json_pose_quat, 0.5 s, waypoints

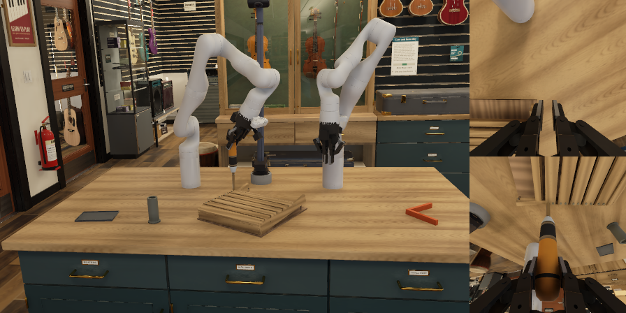R 303 -82 259, -28 -47 -84, 87 -50 -1, 31. L 296 294 195, 0 -1 -100, 50 87 -1, 14. Camera 2002 176 633, -96 -14 -24, -14 99 -4
{"right": {"position": [0.303, -0.082, 0.259], "rotation": [0.141, 0.829, 0.480, -0.249], "gripper": 0.031}, "left": {"position": [0.296, 0.294, 0.195], "rotation": [0.000, -0.259, -0.966, 0.005], "gripper": 0.014}}

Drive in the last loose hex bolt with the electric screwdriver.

{"right": {"position": [0.303, -0.082, 0.255], "rotation": [0.137, 0.830, 0.482, -0.246], "gripper": 0.022}, "left": {"position": [0.297, 0.293, 0.194], "rotation": [-0.001, -0.262, -0.965, -0.001]}}
